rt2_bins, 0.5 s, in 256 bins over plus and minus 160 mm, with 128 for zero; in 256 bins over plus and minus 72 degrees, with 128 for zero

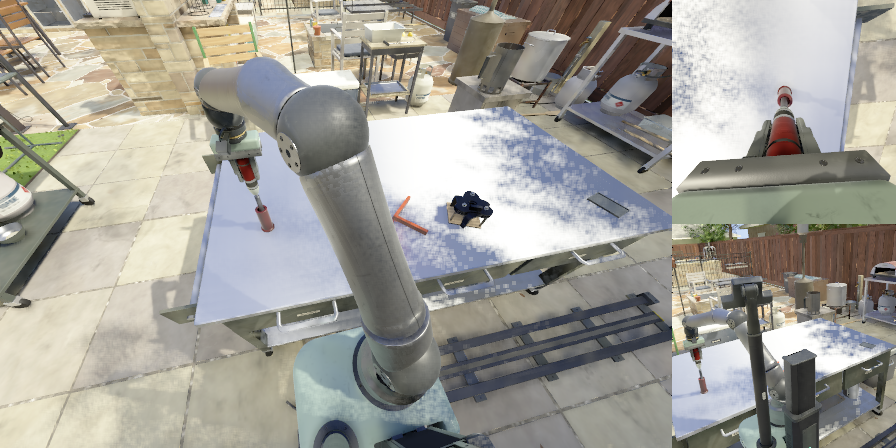R 550 257 239, 0 0 -100, 2 100 0, 34. Base. Head -13 52. Camera 6 133 653, 60 -14 -78, -23 -97 0

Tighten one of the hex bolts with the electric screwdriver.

0 117 69 153 128 128 136 200 128 128 128 128 128
